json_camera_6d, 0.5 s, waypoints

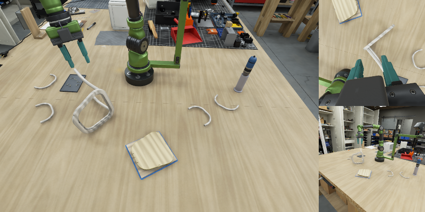R -282 -158 610, 17 78 60, -91 36 -21, 44. Camera 656, 3 -68 -73
{"arm": {"position": [-0.282, -0.158, 0.610], "rotation": [0.380, 0.510, -0.772, -0.909, 0.360, -0.210], "gripper": 0.044}}

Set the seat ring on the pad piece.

{"arm": {"position": [-0.291, -0.137, 0.687], "rotation": [0.684, 0.006, -0.730, -0.627, 0.517, -0.583], "gripper": 0.044}}
